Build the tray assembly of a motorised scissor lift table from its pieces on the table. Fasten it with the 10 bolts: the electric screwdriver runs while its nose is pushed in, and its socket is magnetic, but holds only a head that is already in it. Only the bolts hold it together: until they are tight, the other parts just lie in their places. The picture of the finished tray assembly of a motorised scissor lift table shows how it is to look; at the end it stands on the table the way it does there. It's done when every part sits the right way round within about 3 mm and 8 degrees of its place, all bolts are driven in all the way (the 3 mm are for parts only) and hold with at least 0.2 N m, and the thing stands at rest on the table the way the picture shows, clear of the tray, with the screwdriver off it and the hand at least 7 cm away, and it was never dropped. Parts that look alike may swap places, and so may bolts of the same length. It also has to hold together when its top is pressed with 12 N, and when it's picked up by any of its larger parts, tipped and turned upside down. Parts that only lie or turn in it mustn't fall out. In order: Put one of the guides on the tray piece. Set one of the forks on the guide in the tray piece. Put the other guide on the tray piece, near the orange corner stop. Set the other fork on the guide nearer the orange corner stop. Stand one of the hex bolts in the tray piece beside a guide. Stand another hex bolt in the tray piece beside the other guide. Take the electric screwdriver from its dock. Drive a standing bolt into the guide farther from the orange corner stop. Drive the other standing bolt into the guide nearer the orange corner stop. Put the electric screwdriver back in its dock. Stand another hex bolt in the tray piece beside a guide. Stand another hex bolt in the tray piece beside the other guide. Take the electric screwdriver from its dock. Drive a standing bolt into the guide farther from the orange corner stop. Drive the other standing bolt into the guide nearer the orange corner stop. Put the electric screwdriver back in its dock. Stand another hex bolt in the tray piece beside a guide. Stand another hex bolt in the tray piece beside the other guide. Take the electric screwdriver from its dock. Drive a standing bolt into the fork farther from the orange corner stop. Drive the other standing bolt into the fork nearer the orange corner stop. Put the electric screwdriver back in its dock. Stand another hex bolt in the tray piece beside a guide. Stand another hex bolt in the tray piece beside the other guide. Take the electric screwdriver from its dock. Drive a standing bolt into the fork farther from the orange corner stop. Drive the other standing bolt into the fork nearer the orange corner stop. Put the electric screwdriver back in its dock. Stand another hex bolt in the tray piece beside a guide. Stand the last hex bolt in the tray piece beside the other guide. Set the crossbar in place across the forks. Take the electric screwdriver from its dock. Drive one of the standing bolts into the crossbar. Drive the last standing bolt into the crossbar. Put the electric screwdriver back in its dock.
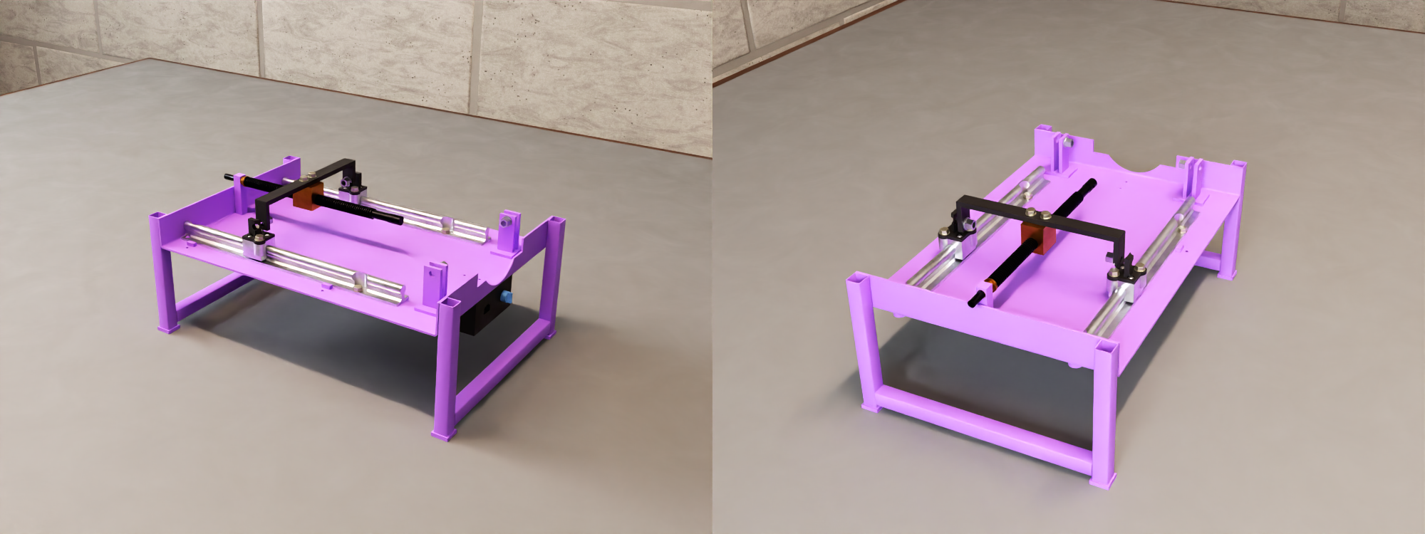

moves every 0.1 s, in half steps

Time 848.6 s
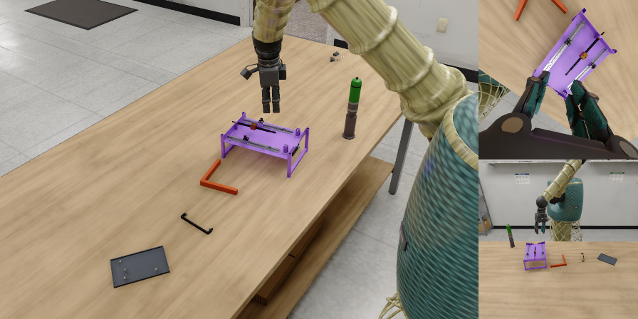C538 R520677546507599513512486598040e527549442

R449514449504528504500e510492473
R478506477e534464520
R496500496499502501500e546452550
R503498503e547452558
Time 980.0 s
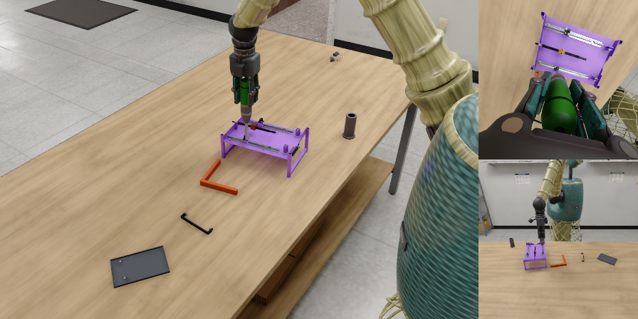C538 R503675555501600501588499453035e545537476

hold
hold
hold
hold
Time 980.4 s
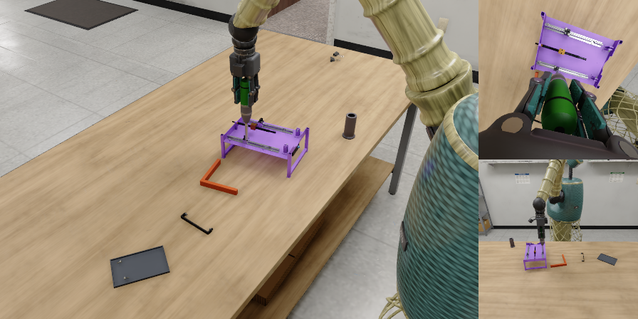C538 R503675555501600501588499453035e545537476

hold
hold
hold
hold
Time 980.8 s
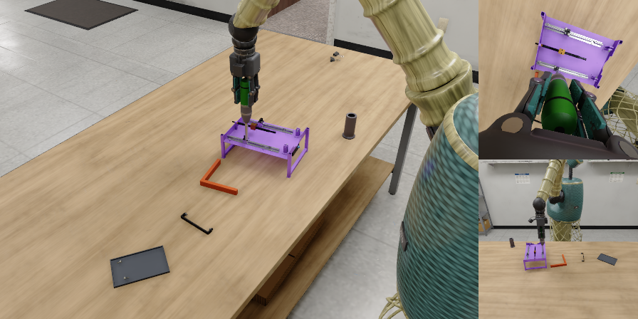C538 R503675555501600501588499453035e545537476

hold
hold
hold
hold
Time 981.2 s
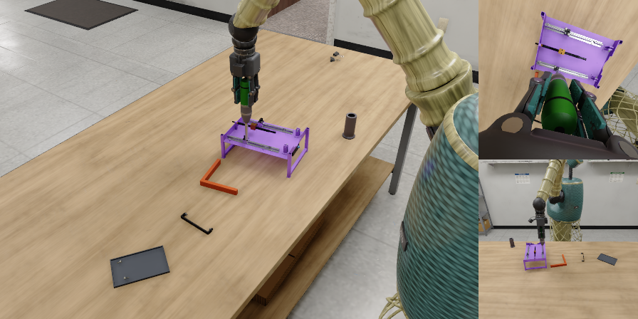C538 R503675555501600501588499453035e545537476

hold
hold
hold
hold
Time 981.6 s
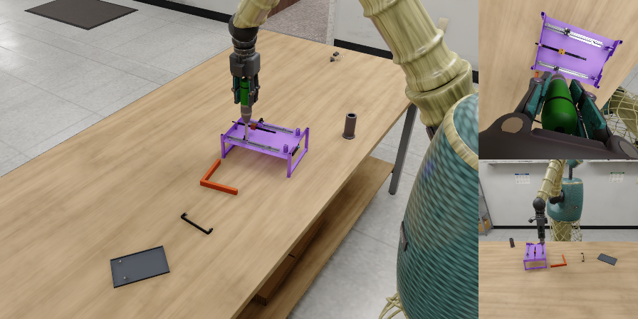C538 R503675555501600501588499453035e545537476

hold
hold
hold
hold
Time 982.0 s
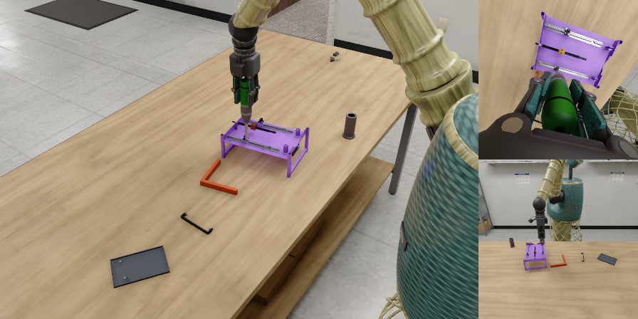C538 R503675555501600501588499453035e545537476

hold
hold
hold
hold
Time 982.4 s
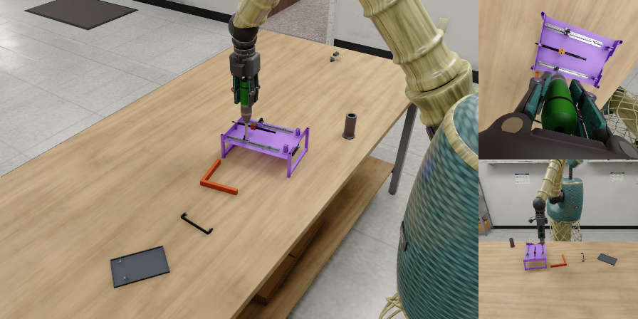C538 R503675555501600501588499453035e545537476

hold
hold
hold
hold
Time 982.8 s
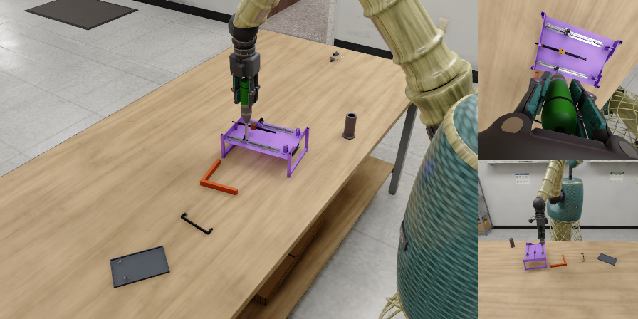C538 R503675555501600501588499453035e545537476

hold
hold
R500504500
R500502500
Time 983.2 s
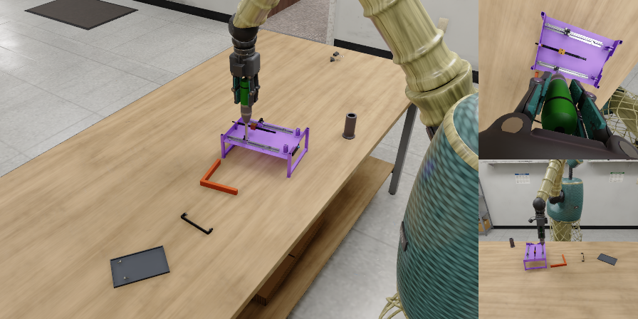C538 R503675555501600500588499453035e545537476

R501500499
R501496499
R501490499
R503482500
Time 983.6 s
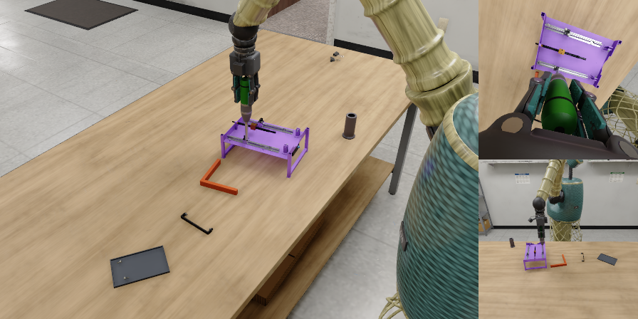C538 R503674555501600500588499453035e546537476

R500468500
R501460499
R504456499
R510454502
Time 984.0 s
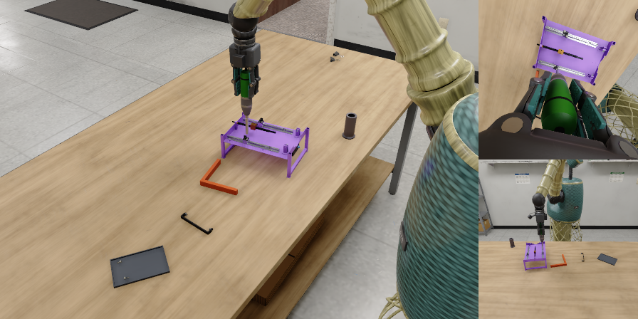C538 R503666555501600500588499453035e548534473

R520456506
R531460509
R545470515
R558478522
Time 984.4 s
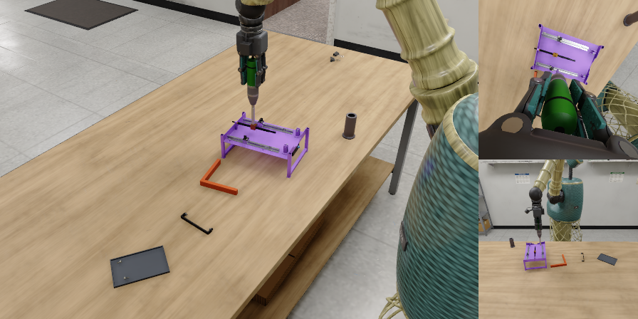C538 R510658557501600500588499453035e554530472

R570484527
R581490530
R588494531
R590496533
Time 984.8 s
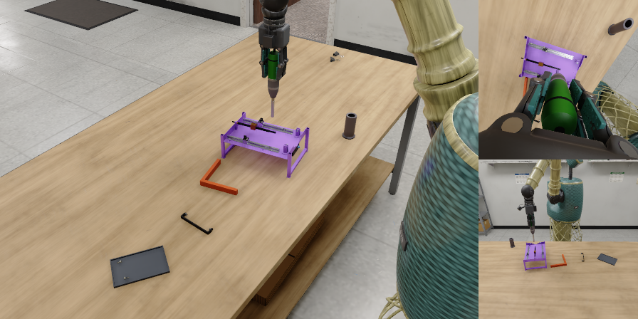C538 R527657564501600500588499453035e564526476

R593498536
R595500536
R595500536
R591500537e525496526
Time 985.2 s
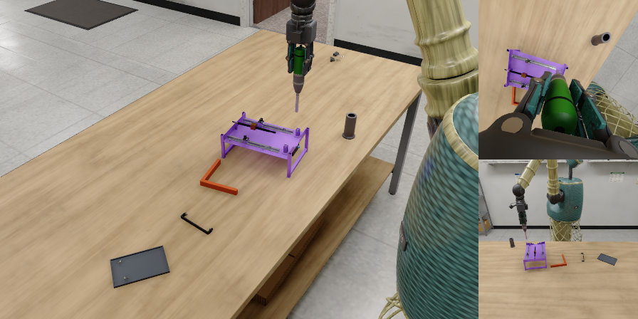C538 R546657571501600500588499453035e575523483

R590500539e491508514
R591498540e486510514
R594496540e493510521
R595498539e494512525
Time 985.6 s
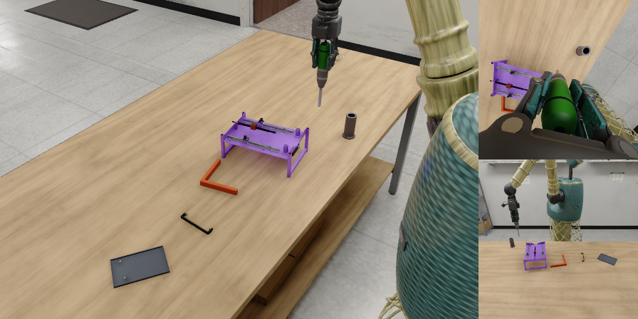C538 R566658580501600500588499453035e575524488

R591500534e485516525
R583502529e499512528
R573504524e508510531
R568510518e494514528
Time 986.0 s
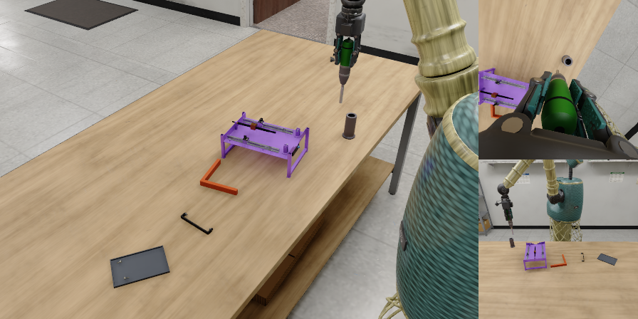C538 R586659587501600500588499453035e576526495

R554518512e494514528
R539528506
R528534506
R518538505
